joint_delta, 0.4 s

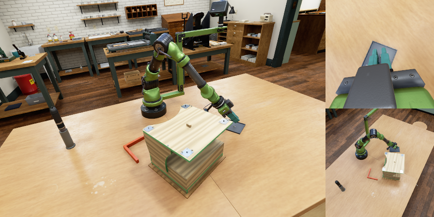R joints -6 36 34 118 -29 -8 0, 374 340 818, 32 60 -73, 88 -47 0, 12. Camera 957 -238 1350, -83 26 -50, 35 93 -9

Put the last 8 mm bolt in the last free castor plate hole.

R503524495505500459497500
